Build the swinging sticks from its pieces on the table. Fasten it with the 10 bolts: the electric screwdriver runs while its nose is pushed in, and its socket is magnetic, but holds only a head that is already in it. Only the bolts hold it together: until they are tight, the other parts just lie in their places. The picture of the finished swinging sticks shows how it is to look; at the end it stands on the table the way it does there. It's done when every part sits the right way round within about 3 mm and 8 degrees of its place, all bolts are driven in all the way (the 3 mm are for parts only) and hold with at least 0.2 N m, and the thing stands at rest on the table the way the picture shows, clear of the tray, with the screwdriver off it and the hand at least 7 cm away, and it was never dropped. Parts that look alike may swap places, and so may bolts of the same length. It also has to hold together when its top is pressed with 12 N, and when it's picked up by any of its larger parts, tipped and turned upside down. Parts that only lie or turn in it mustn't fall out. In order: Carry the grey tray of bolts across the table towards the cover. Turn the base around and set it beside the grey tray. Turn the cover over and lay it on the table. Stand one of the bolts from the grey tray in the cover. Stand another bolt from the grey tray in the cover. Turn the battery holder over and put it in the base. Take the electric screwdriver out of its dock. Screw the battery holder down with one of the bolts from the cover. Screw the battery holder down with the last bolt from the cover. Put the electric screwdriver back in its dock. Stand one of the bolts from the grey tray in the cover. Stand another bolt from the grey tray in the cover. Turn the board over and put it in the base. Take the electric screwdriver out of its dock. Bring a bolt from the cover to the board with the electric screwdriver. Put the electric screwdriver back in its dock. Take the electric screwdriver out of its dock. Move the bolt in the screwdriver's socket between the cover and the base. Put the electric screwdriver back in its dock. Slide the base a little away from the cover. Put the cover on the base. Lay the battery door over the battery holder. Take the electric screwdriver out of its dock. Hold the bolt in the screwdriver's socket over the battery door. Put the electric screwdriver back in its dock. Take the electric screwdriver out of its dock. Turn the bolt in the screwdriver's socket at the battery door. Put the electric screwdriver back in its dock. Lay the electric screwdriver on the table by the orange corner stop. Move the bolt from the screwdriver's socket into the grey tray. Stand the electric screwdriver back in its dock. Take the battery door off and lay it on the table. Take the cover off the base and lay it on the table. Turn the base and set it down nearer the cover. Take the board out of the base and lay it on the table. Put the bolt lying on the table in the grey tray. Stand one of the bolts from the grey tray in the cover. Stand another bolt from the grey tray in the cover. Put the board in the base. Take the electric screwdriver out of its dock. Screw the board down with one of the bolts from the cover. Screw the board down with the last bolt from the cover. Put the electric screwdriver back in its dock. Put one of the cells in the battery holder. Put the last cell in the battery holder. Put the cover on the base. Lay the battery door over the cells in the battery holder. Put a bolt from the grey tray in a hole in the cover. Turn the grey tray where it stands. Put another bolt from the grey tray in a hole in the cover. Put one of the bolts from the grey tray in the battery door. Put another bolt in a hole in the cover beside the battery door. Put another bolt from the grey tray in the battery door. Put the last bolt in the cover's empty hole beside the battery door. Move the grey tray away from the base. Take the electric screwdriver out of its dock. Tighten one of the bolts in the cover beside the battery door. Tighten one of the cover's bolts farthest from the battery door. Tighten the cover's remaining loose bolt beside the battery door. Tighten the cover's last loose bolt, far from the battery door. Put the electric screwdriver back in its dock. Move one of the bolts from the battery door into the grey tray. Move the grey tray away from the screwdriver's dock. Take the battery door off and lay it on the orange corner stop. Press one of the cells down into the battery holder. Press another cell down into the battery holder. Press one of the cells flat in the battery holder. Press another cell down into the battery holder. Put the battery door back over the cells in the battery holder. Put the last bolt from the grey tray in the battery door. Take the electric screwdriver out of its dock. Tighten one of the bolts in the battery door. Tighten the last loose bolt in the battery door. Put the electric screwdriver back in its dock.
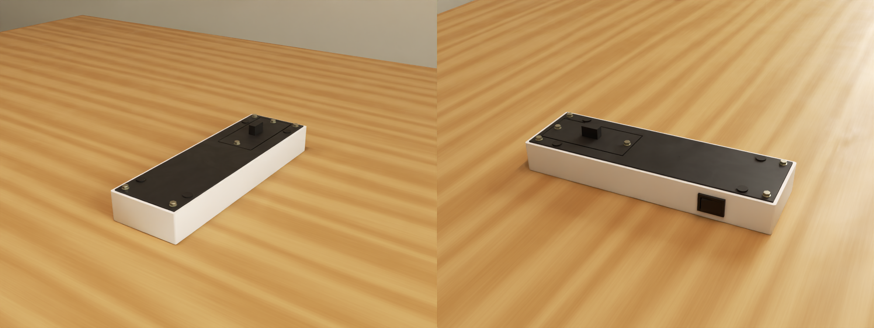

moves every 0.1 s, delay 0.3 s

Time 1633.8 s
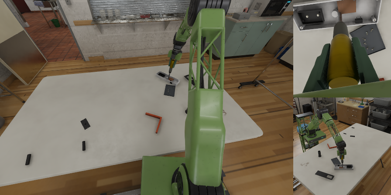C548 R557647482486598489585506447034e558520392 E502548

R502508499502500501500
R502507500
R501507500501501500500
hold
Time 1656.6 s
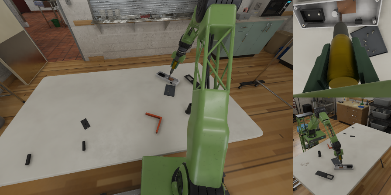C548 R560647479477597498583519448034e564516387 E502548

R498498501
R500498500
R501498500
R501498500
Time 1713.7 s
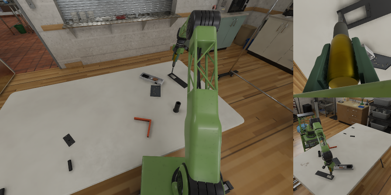C548 R568646508485599492550501413034e565540405 E502548

hold
hold
hold
hold
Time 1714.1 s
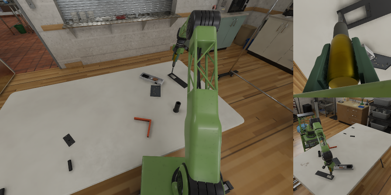C548 R568646508485599492550501413034e565540405 E502548

hold
hold
hold
hold
hold
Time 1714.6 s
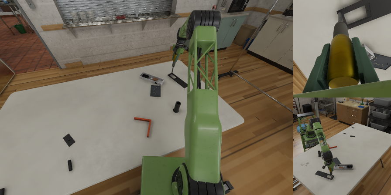C548 R568646508485599492550501413034e565540405 E502548

hold
hold
hold
hold
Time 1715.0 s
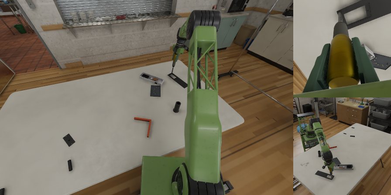C548 R568646508485599492550501413034e565540405 E502548

hold
hold
hold
hold
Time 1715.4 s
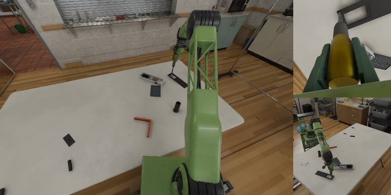C548 R568646508485599492550501413034e565540405 E502548

hold
hold
hold
hold
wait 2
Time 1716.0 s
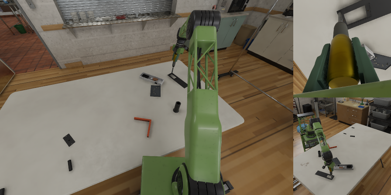C548 R568646508485599492550501413034e565540405 E502548

hold
hold
hold
hold
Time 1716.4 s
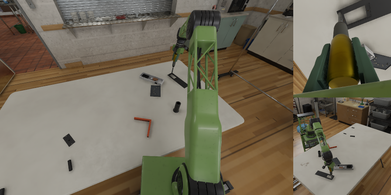C548 R568646508485599492550501413034e565540405 E502548

hold
hold
hold
hold
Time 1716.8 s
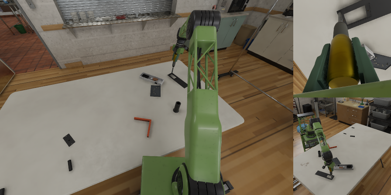C548 R568646508485599492550501413034e565540405 E502548

hold
hold
hold
hold
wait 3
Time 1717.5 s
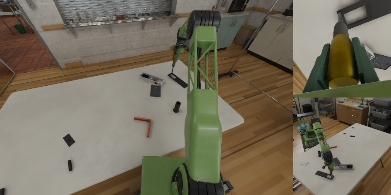C548 R568646508485599492550501413034e565540405 E502548

hold
hold
hold
hold
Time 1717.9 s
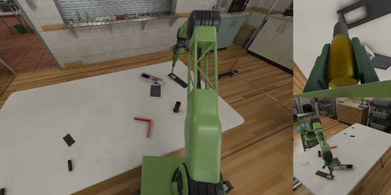C548 R568646508485599492550501413034e565540405 E502548

hold
hold
hold
R500499499501500500500
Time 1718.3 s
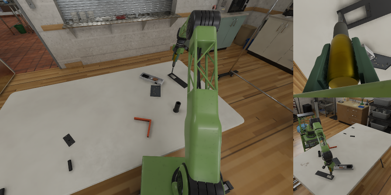C548 R568646508485599492550501413034e565540405 E502548

R502499497503500501500
R504498494504500502500
R505498493505500503500
R504498492506500504500
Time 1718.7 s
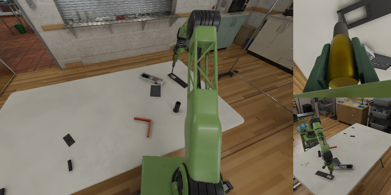C548 R568646508485599493550501413034e565539405 E502548

R504499491506500504500
R503499491506500503500
R503499492506500503500
R504500492506500503500
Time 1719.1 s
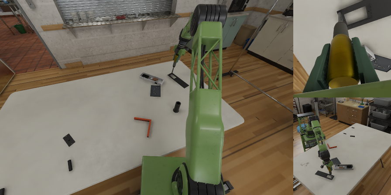C548 R570646505481598501549510414034e567533401 E502548

R505501492505500503500
R505501492505500503500
R504502492506500503500
R504501492505500503500
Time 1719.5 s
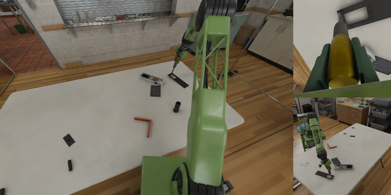C548 R571647502476597510548521415034e570527395 E502548

R504500494504500503500
R503501497503500502500
hold
hold
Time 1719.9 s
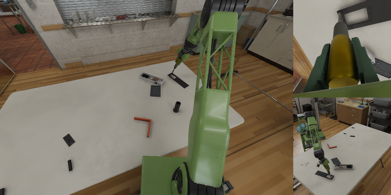C548 R573647498472594518547530417034e573522392 E502548

R500499500
hold
hold
hold
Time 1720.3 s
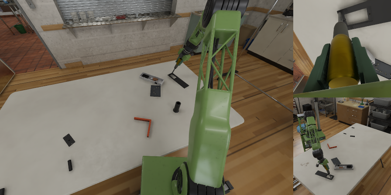C548 R574648498470593521546533418034e574522391 E502548

hold
hold
hold
hold
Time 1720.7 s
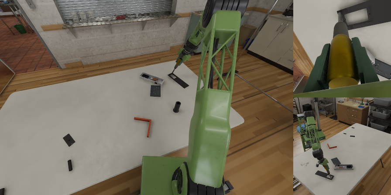C548 R574648498470593521546533418034e574522391 E502548

hold
hold
hold
hold
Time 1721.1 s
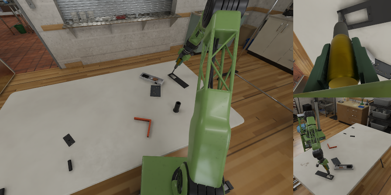C548 R574648498470593521546533418034e574522391 E502548

hold
hold
hold
hold
